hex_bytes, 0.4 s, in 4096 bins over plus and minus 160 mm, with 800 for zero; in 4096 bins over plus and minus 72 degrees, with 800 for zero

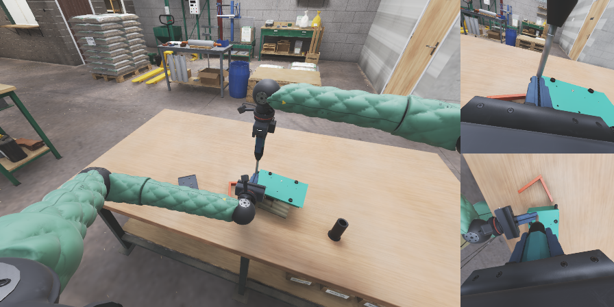R 112 440 585, -1 100 1, 32 0 95, 34. L 108 597 576, 32 16 93, 95 0 -33, 2. Base. Camera 760, 0 63 78, 100 0 0

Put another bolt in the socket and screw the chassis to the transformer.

800800800800800800FFF7EF7FD8128018A77F9F4A800800800
